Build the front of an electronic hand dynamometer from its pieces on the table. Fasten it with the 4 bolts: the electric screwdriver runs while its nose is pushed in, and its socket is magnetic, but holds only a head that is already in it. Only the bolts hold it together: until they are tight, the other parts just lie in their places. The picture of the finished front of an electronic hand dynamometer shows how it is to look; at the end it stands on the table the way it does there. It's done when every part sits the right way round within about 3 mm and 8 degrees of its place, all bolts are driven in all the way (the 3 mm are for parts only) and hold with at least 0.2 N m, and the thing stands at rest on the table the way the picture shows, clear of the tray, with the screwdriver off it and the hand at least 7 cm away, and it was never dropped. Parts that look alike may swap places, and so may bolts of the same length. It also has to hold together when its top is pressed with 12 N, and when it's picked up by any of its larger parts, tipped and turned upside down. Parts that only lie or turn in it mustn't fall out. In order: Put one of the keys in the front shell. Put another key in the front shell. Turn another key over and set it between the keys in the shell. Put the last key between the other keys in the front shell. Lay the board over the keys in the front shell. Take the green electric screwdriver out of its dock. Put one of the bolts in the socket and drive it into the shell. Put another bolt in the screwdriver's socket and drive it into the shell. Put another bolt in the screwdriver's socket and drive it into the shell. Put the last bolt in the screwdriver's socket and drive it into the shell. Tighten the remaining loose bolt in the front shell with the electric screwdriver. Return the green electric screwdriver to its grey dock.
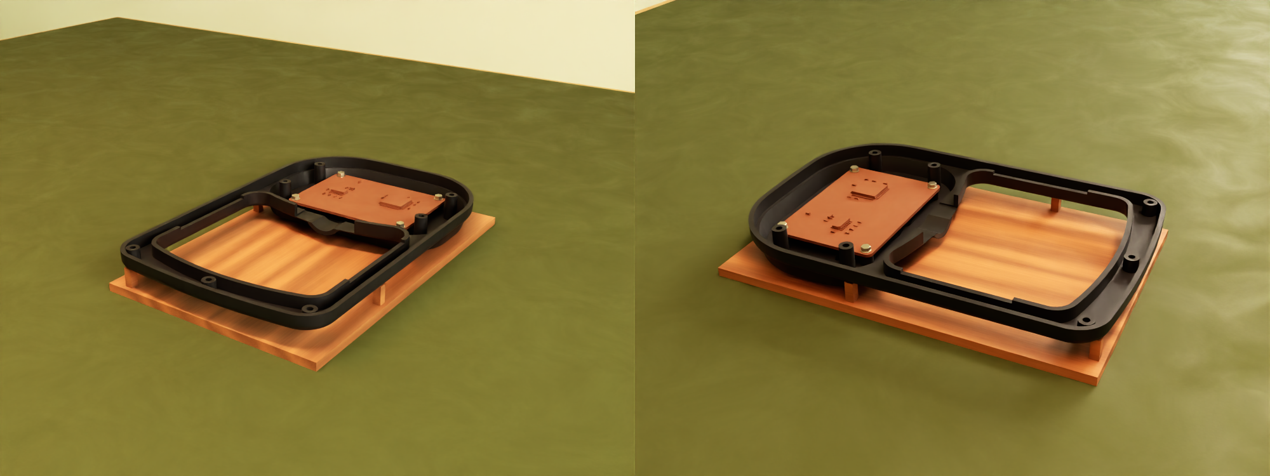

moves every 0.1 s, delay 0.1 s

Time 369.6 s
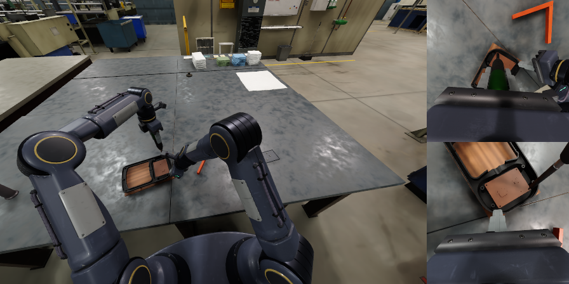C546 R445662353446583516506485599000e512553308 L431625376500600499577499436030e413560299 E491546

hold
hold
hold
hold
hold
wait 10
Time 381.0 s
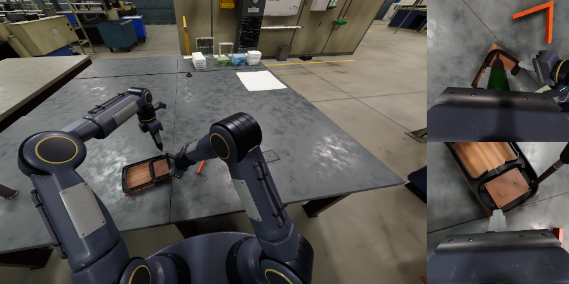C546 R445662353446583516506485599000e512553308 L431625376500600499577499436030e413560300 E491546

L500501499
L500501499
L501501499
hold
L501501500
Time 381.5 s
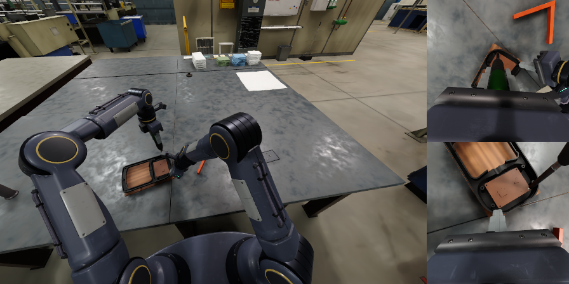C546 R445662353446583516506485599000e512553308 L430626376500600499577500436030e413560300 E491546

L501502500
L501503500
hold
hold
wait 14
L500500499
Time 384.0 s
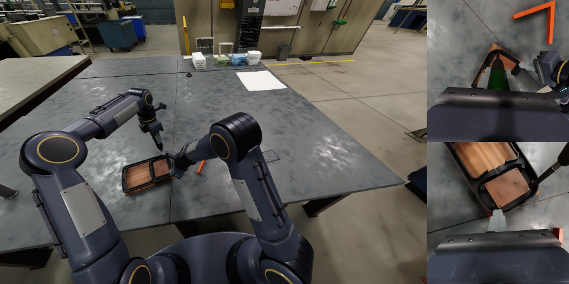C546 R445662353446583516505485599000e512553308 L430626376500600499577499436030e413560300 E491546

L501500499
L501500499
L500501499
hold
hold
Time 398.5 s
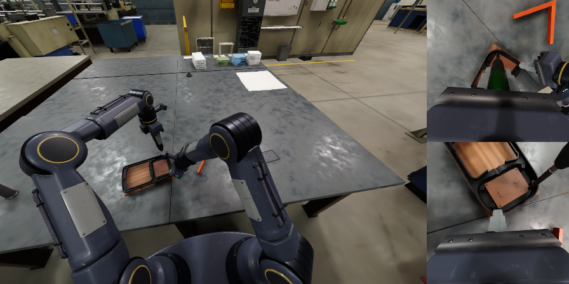C546 R445662353446583516506485599000e512553308 L431627376500600500577500436030e413561300 E491546

L501505499
L500506499
hold
L500505499
hold
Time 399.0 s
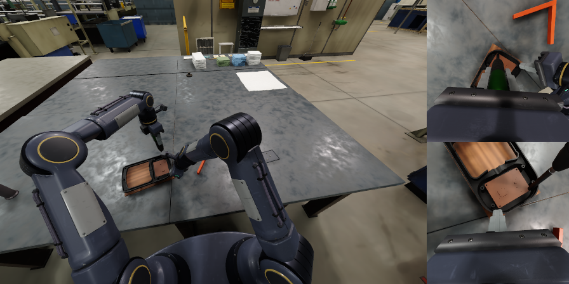C546 R444662353446583516506485599000e512553309 L431628376500600500577499436030e413561300 E491546

hold
hold
hold
hold
hold
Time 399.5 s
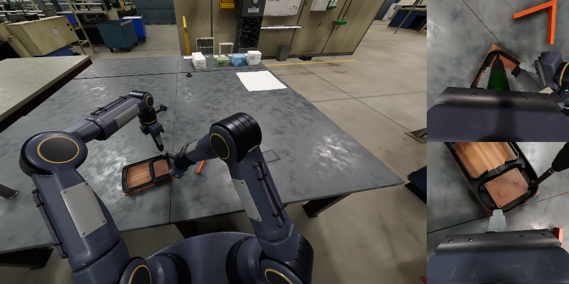C546 R444662353446583516506485599000e512553309 L431628376500600500577500436030e413561300 E491546

hold
hold
hold
hold
L501502499
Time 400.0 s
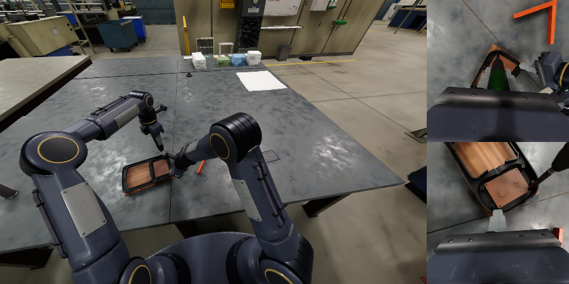C546 R444662353446583516506485599000e512553309 L431628376500600500577500436030e413561300 E491546

L501500499
L501499499
L500499499
hold
L500500499
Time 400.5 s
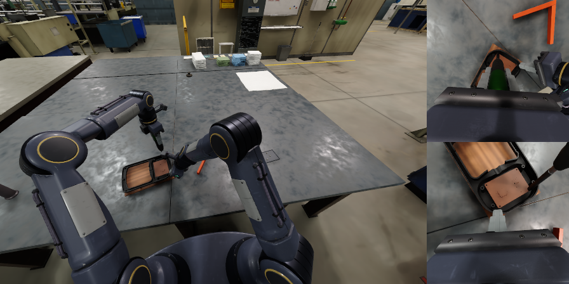C546 R445662353446583516506485599000e512553308 L431628376500600500577500436030e413561300 E491546

hold
hold
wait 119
L501497499
L501488499
L501479499
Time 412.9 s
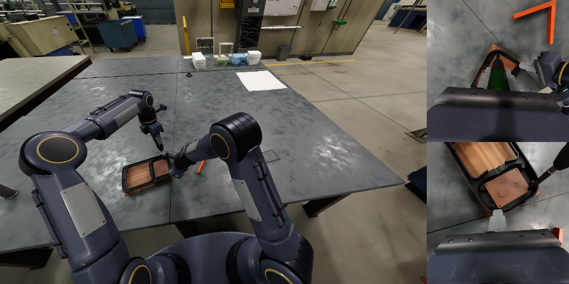C546 R445662353446583516505485599000e512553308 L431627376500600499577499436030e413561300 E491546

L501483499
R501499499 L502489498
R504488498 L506479493
R510475497501498499500 L512465486
R520466498504493496500 L520463476
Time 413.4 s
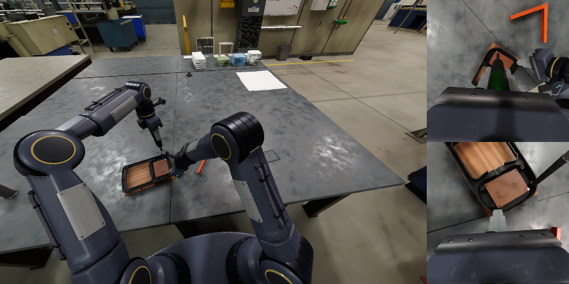C546 R446659352446583516505485599000e513552306 L432617374500600499577499436030e415558298 E491546

R530467501507488494500 L525471471
R540474505508484492500 L528477469
R548483509508481491500 L529482470
R551488512508480491500 L525486475
R551492512508480491500 L518489481
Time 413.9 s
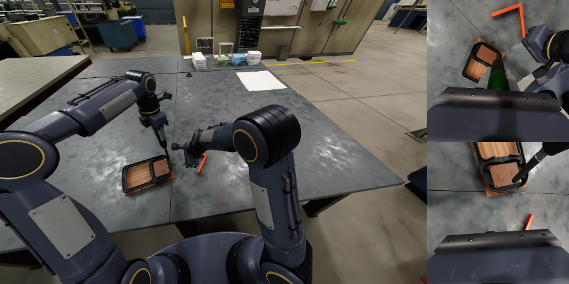C546 R465645356453587513476473593000e523542298 L446604359500600500577500436030e417548287 E491546

R552494513508480491500 L510493489500500500500
R553495512508480491514
R553497512507479491508
R553499512506479491500
R553500513506480491500 L500499499
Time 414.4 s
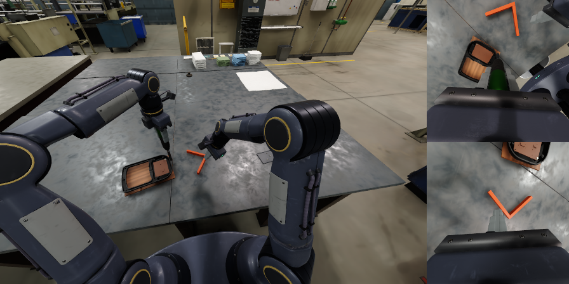C546 R494643363464593510438468572000e537540299 L449602356500600500577500436030e418545284 E491546

R553500513505480492512
R554500513505479492500
R551501512505479492500
R552503513504478491500
R553505513503478492500
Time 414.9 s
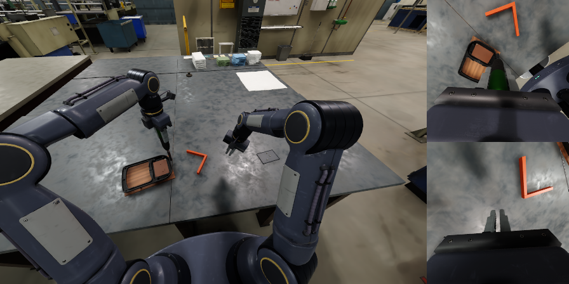C546 R522643370475596508412474539012e549541302 L449602356500600500577500436030e418545283 E491546

R552507513503478492500
R553507513503477492500
R551507512502478493500
R552508512502478493500
R552510513501478493500
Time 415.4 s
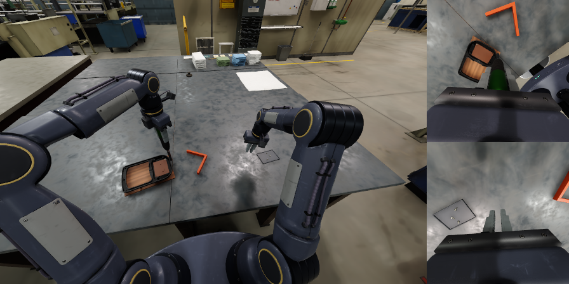C546 R551647378486599504401486498012e557545309 L449602356500600500577500436030e418545283 E491546

R551513513501478493500
R550516513501477493500
R547519512500478493500
R541524511499483495500
R533527509500489496500
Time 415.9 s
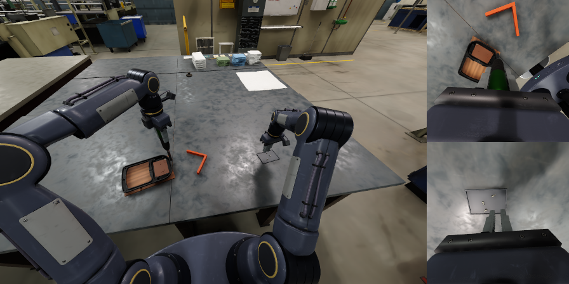C546 R577656385497600501409498458012e565555318 L449602355500600500577500436030e418545283 E491546

R520526505
R508520501501498499500
R501510499
R500503498500500500500
hold
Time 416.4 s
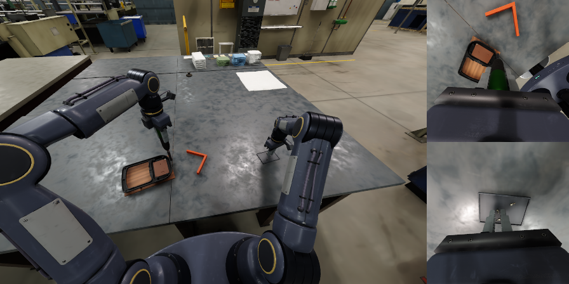C546 R585667387500600501413500451012e569563324 L449602355500600500577500436030e418545283 E491546

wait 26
R499500499
R499502499
R500504499
R500503499
R500502500
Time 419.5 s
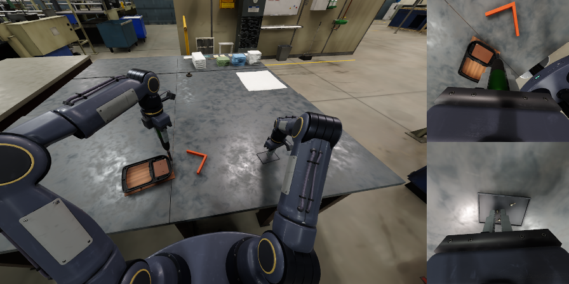C546 R585668387500600501413500451012e569563324 L449602355500600500577500436030e418545283 E491546

hold
hold
R499499499500500500495
hold
hold
hold
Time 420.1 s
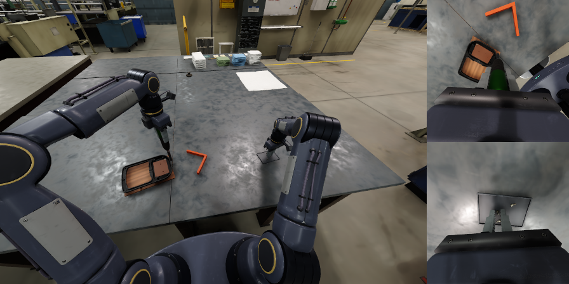C546 R585669387500600501413500451008e569564325 L449602355500600500577500436030e418545283 E491546

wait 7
R500499498
hold
R499499497
R499499497
R499499496
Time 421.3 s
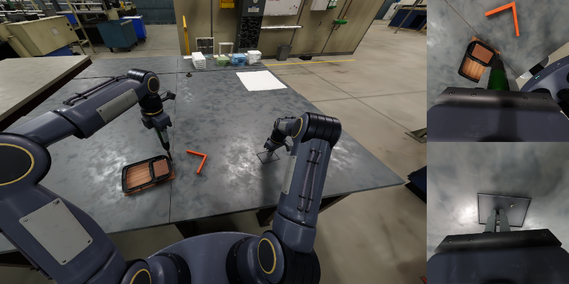C546 R585669387500600501413500451007e569563325 L449602355500600500577500436030e418545283 E491546

R499499496
R499499496e496499501
R499500497
hold
hold
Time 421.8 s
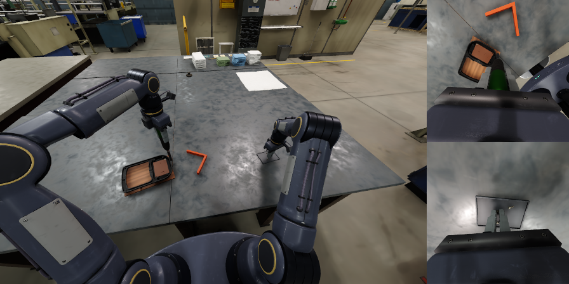C546 R584669385500600501413500451007e568563324 L449602355500600500577500436030e418545283 E491546

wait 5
R500500499500500500503
hold
R500499499
R500498498
R500496499
R499494499
R499494499
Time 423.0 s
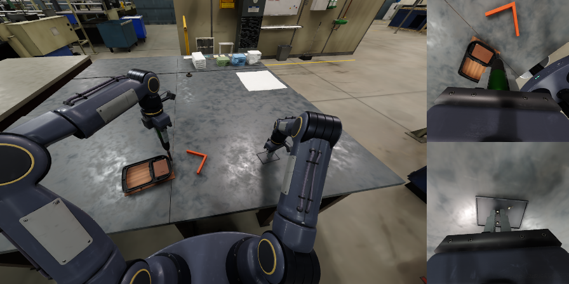C546 R584668385500600500413500451009e568562324 L449602355500600500577500436030e418545283 E491546

hold
hold
hold
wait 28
R498499502500495500500
R496500505500489500500
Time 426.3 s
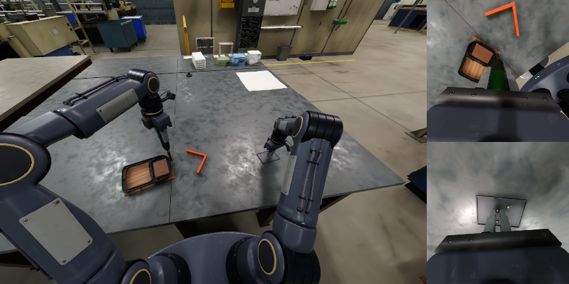C546 R584667385500600500413500451009e568561323 L449602355500600500577500436030e418545283 E491546

R497500504500490500500
hold
R500500499
R499502499
R499504499
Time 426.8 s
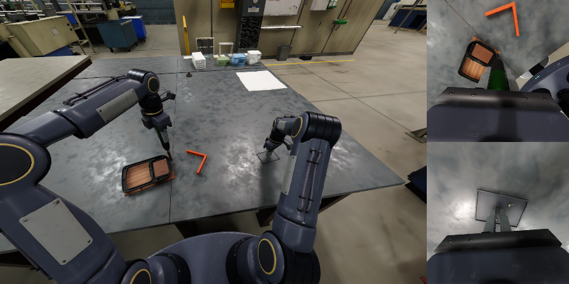C546 R583668387500600500419500441009e569563324 L449602355500600500577500436030e418545283 E491546

R500503499
R500501499
hold
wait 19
R500500499
R500500499501500500491
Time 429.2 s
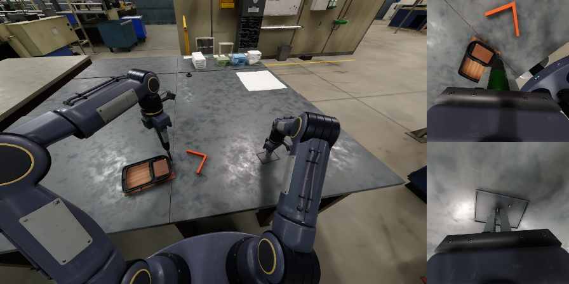C546 R583669387500600500419500442009e569563325 L449602355500600500577500436030e418545283 E491546

hold
R499499499500500500500
hold
hold
hold
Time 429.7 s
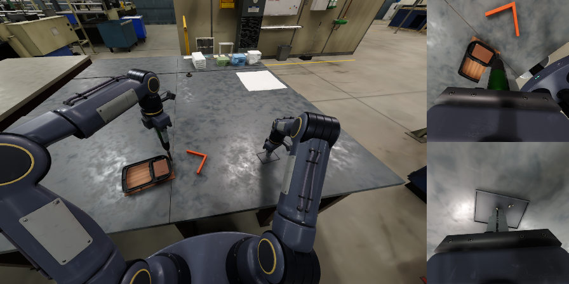C546 R583669387500600501419500442001e569563325 L449602355500600500577500436030e418545283 E491546

hold
hold
hold
R500499499
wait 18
R500498499
R499489499500502501500
R496477498500505503500
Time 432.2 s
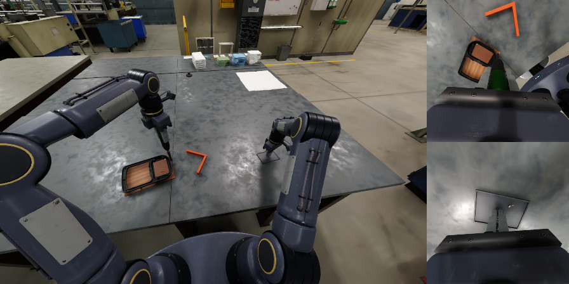C546 R583669387500600500419500442002e569563325 L449602355500600500577500436030e418545283 E491546

R483469496498512508500
R467468492496520513500
R454472490494525516500
R448479487492526516500
R444485486490526516500
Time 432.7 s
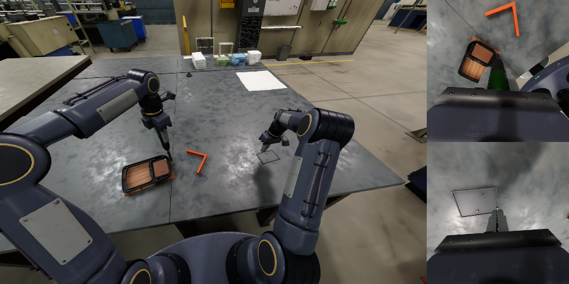C546 R568654384479598497406479471002e568557319 L449602355500600500577500436030e418545283 E491546

R443489486489525516500
R443493486487524516500
R443494487486523516500
R444495487485523515500
R445495486483522515500
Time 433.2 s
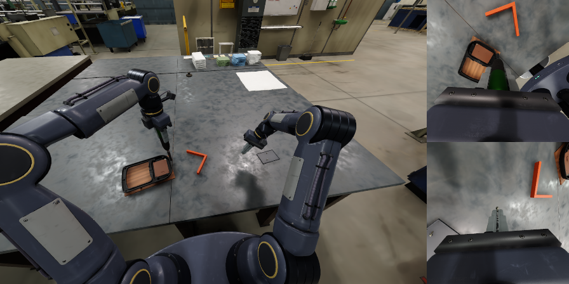C546 R537649376449586492415452523002e565554317 L449602355500600500577500436030e418545283 E491546

R445496484481521515500
R445497483480520515500e491504507
R444498484479519514500
R444498486479518514500
R443498486477516514500
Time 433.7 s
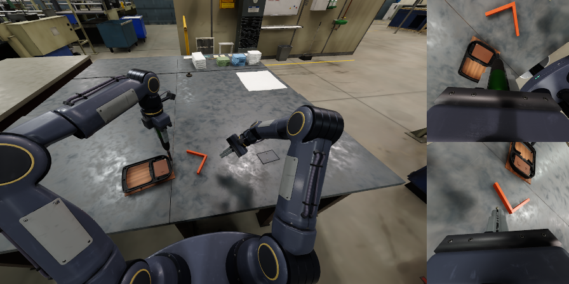C546 R507648369425565488447451569002e561555319 L449602355500600500577500436030e418545283 E491546

R446498487476515514500 L500498499500499500500
R445499487475514514500 L505497501500489500500
R447498488475512513500 L511497503500475500500e506502508
R448499488475510513500 L515497505500468500500
R448500488475508513500 L515497505500466500500
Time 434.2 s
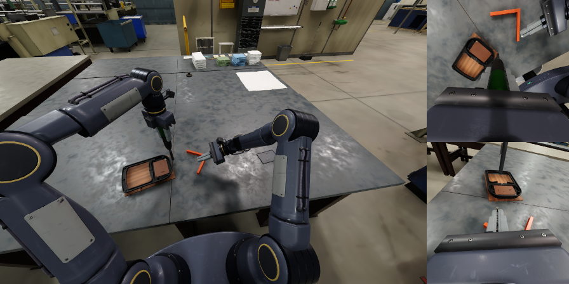C546 R477648362408537485477481596002e556563327 L452602357500600499590500457030e419546285 E491546

R457501490483505508500 L514498504501467500500
R467501491493503504500 L513500503501467500500
R481500494499501501500 L510505502500473500500
R494500498500500500500 L506510501500483500500
L503508500500491500500
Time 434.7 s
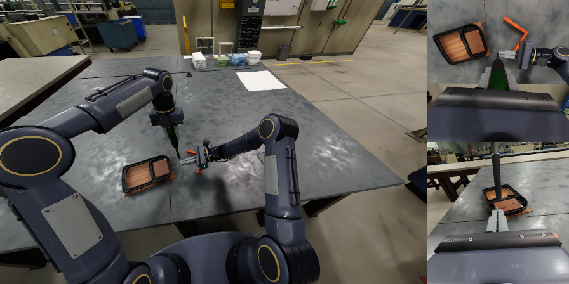C546 R459648358404524485485500599002e549571334 L458603359500600499599500511030e425545288 E491546

hold
L500499499
hold
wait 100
R499499501
R499497502
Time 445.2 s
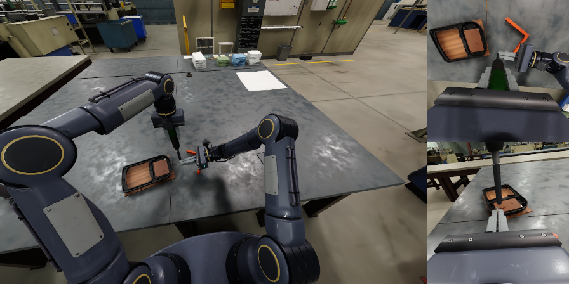C546 R459648358404524485484500599002e549571334 L459605359500600499599500516030e425545288 E491546

R499496502
R499495502
R499496501
R500496500
R500496499
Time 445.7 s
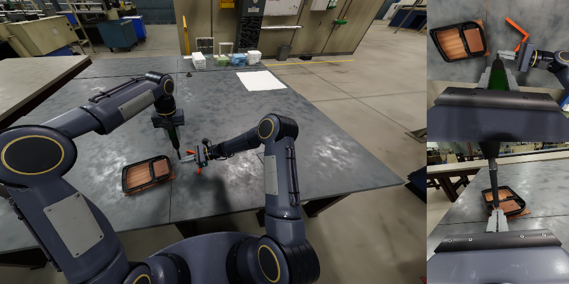C546 R459647359404524485484500599002e549571333 L459605359500600499599500516030e425545288 E491546

R500497499e496498499
R500497499
hold
hold
hold
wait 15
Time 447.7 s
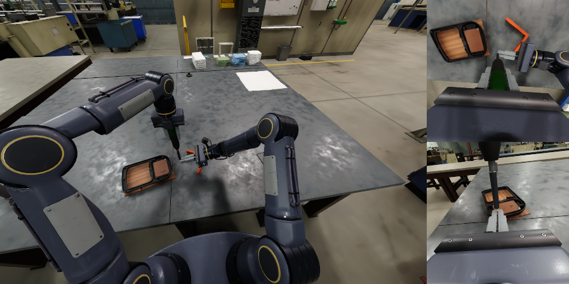C546 R459646359404525485484500599002e548569333 L459605359500600499599500516030e425545288 E491546

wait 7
L501499499500501500500
L501500499500508500500
L501500499500515500500
L500500499500518499500
L500500499500518499500
L500500499500518500500
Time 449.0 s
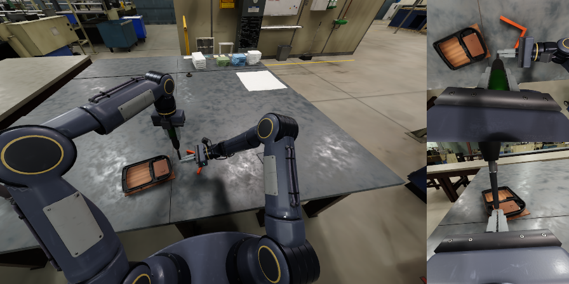C546 R459646359404525485484500599002e548569333 L459605359500600499600500494030e425546289 E491546

L501500499500519500500
L501500499500519499500
L501500499500518499500
L500500499500518500500
L500500499500518500500
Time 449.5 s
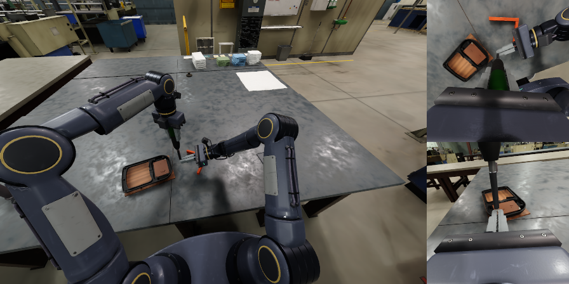C546 R459646359404525485484500599002e548569333 L459605359500600499592500460030e424547289 E491546

L500500499500518499500e494505504
L501500499500518499500
L500500499500518500500
L501500499501519500500
L501499499501518500500
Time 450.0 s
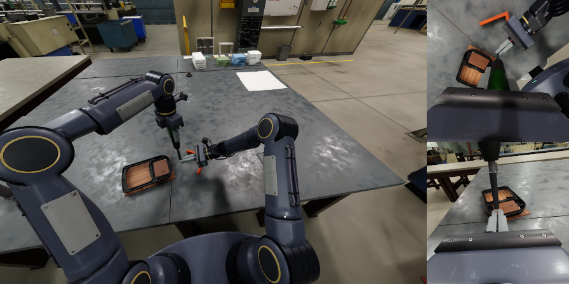C546 R459646359404525485484500599002e548569333 L459605359500600499573499431030e422548291 E491546

L500499499500518499500
L500499499500518499500
L500500499500518500500
L500500499500518500500
L500500499500517500500
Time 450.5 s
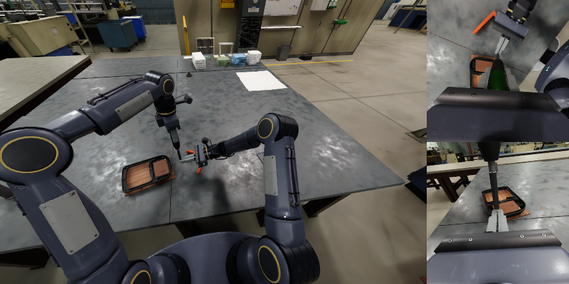C546 R459646359404524485484500599002e548569333 L459605359500600499545499411030e420549291 E491546

L500499499500511500500
hold
hold
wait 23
R500499498
L500500499500498500500
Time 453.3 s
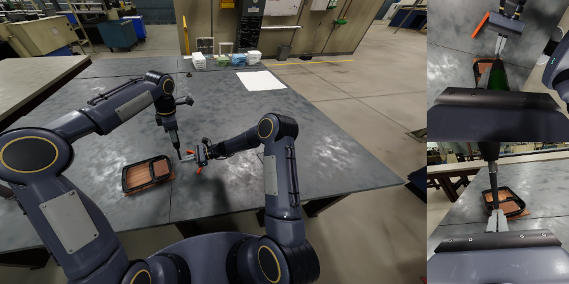C546 R459646359404524485484500599002e548569333 L459605359500600499533499406030e420550292 E491546

L500500499500491500500
L500499499500484500500
L501499499501482500500
L501500499501481500500
L500500499500482500500
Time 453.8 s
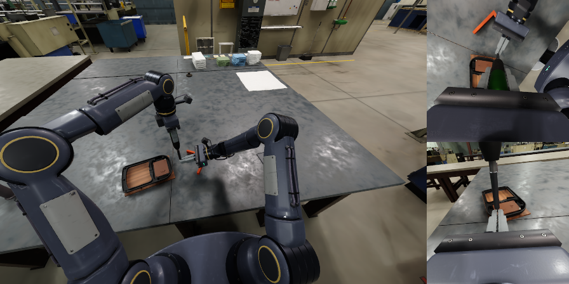C546 R458646359404524485484500599002e548569333 L459605359500600499551499414030e421549291 E491546

L500500499500482500500
L500500499500481500500
L500500498500482500500e500501501
L500499499500482500500
L500499499500482500500
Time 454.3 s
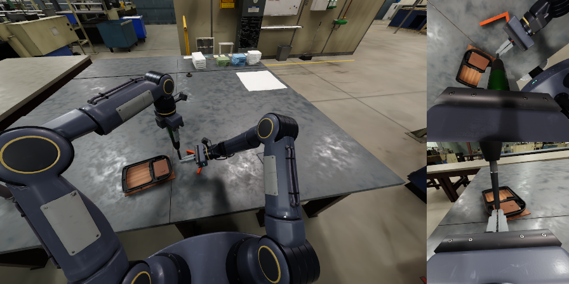C546 R458646359404525485484500599002e548569333 L459605360500600500577499437030e422548290 E491546

R501498499 L501500499500482500500
L501500499500482500500
L500500499500482500500
L500500499500482500500
L500500498500482500500
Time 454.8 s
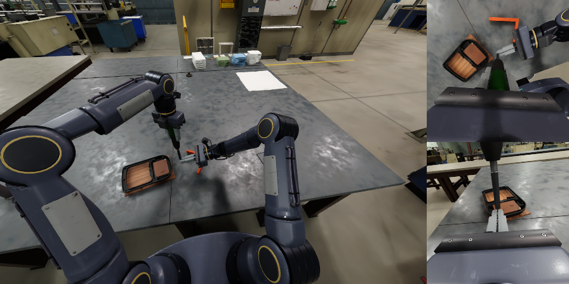C546 R459646359404525485484500599002e548569333 L459605360501600499594499467030e423547290 E491546

L500499498500481501500
L500499499500481500500
L500500499500482500500
L500500499500482500500
L500499499500484500500
